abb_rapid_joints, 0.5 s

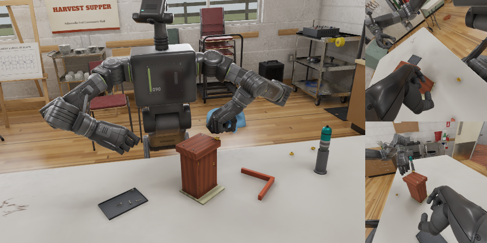R joints 74 39 -51 73 116 -91 -13, 490 -157 231, -56 32 -76, 50 86 0, 15, tips 17 26 106, 17 69 107, 6 43 74, -10 40 66, -22 39 59. L joints 60 52 -43 110 103 -88 -36, 391 179 178, -9 1 -100, 0 100 1, 15, tips 18 -26 106, 17 -68 108, 6 -44 74, -10 -40 66, -21 -39 60. Torso joints 250. Base. Camera 1332 -71 654, -91 10 -40, 13 99 -5
T_ROB_R: MoveAbsJ [73.6,39.5,-51.0,73.2,116.5,-90.5,-12.6], vmax, fine, tool0;
T_ROB_R: g_MoveTo 15.4;
T_ROB_R: Set_thumb [17.4,25.5,105.9];
T_ROB_R: Set_index [17.2,68.7,107.5];
T_ROB_R: Set_middle [6.5,43.2,74.0];
T_ROB_R: Set_ring [-9.8,40.1,66.0];
T_ROB_R: Set_little [-21.5,39.2,59.2];
T_ROB_L: MoveAbsJ [59.8,51.7,-43.2,110.1,103.0,-88.2,-36.3], vmax, fine, tool0;
T_ROB_L: g_MoveTo 14.7;
T_ROB_L: Set_thumb [17.5,-26.1,105.8];
T_ROB_L: Set_index [17.2,-68.0,107.8];
T_ROB_L: Set_middle [6.3,-43.5,73.8];
T_ROB_L: Set_ring [-10.3,-40.0,65.9];
T_ROB_L: Set_little [-21.3,-38.8,59.5];
Set_torso [249.6];
Set_base [0.0,0.0,0.0];

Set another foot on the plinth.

T_ROB_R: MoveAbsJ [73.6,39.4,-51.1,73.0,116.5,-90.6,-12.7], vmax, fine, tool0;
T_ROB_R: g_MoveTo 15.8;
T_ROB_R: Set_thumb [17.3,25.4,105.9];
T_ROB_R: Set_middle [6.5,43.0,73.5];
T_ROB_R: Set_ring [-9.8,40.1,66.1];
T_ROB_R: Set_little [-21.3,39.2,58.6];
T_ROB_L: MoveAbsJ [46.0,53.0,-47.1,120.2,97.1,-82.4,-53.5], vmax, fine, tool0;
T_ROB_L: Set_thumb [17.4,-25.9,106.4];
T_ROB_L: Set_index [17.1,-67.8,107.7];
T_ROB_L: Set_middle [6.3,-43.6,74.0];
T_ROB_L: Set_ring [-10.4,-39.9,65.9];
T_ROB_L: Set_little [-21.1,-38.9,59.6];
Set_base [0.0,-0.2,0.0];
